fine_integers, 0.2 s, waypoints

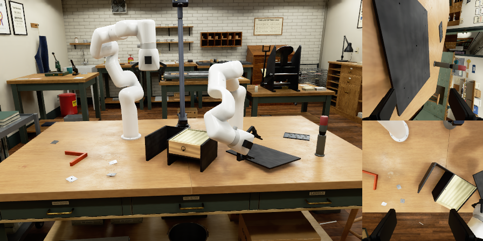R 349 -178 398, 0 0 -100, 0 100 0, 89. L 543 308 98, -41 79 -47, -21 42 88, 89. Camera 1756 -84 585, -96 4 -27, 5 100 -1
34881,-17760,39797,-22,31416,19,8900,54257,30829,9819,5883,-24302,-14626,8900

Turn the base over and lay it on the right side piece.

34883,-17765,39802,-21,31415,19,8900,54268,30833,9520,5981,-24246,-14592,8899
